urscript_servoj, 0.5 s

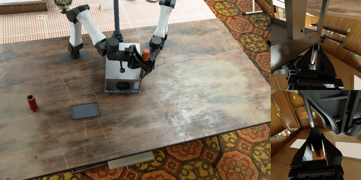R joints 27 8 113 -30 45 -1, 443 28 1006, 31 95 -1, -95 31 -1, 36. L joints 32 3 139 -46 80 -1, 442 29 902, 74 -66 -11, 67 74 -1, 17. Camera 1401 -410 2071, -58 25 -78, 29 95 9
servoj([0.4697, 0.1313, 1.9798, -0.5269, 0.7890, -0.0225]) # right
rq_move(133) # right
servoj([0.5540, 0.0505, 2.4274, -0.7972, 1.3940, -0.0126]) # left
rq_move(196) # left

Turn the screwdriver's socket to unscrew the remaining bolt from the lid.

rq_move(167) # right
servoj([0.4185, 0.1075, 2.3617, -0.7784, 0.9984, -0.0639]) # left
